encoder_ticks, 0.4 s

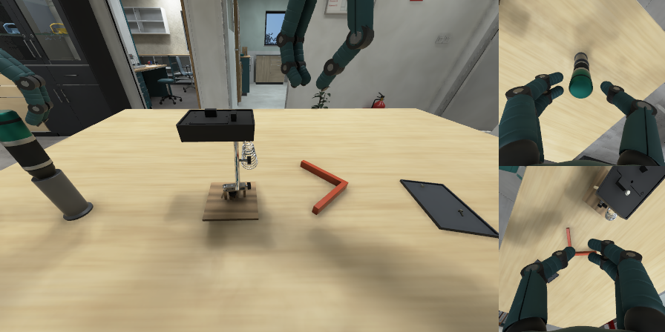R joints 91 46 -61 99 92 -99 32, 456 -86 257, 2 1 -100, 76 64 2, 18, tips 0 -19 145, 12 17 147, -12 17 147. L joints 79 85 -68 103 98 -86 -23, 437 368 205, -4 1 -100, -51 86 2, 56, tips 0 37 145, 12 -35 146, -12 -36 146. Torso joints 477. Base. Head 0 35. Camera 196 0 287, 82 0 -58, 0 -100 0
3088,2575,1358,3177,3092,921,2412,18,0,-19,145,12,17,147,-12,17,147,2946,3015,1269,3223,3161,1072,1788,56,0,37,145,12,-35,146,-12,-36,146,477,0,0,2048,2049,2447

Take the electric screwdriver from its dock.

3016,2741,1401,3265,3118,916,2328,18,0,-18,145,12,17,147,-12,16,147,2894,3000,1253,3229,3121,1129,1795,56,0,38,145,12,-35,146,-12,-36,146,477,0,0,2048,2049,2447
